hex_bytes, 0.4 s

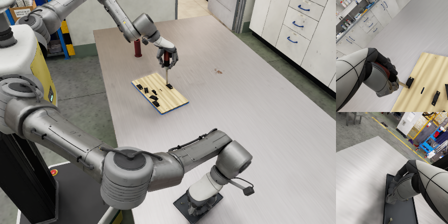R 106 788 380, 2 100 -3, -93 1 -37, 0, tips 19 44 122, 20 56 123, 7 48 70, -11 46 62. L -5 662 1076, -3 100 0, -100 -3 -5, 19, tips 15 -31 133, 27 -64 135, 7 -68 134, -11 -46 60. Base. Camera 794, 0 67 74, 100 0 0

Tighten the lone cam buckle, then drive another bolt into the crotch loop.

800800800800800800FFF80080080080080080080080080080080080080B7D7817800800800F6D80080080080080080080580F7F4800800800800800800
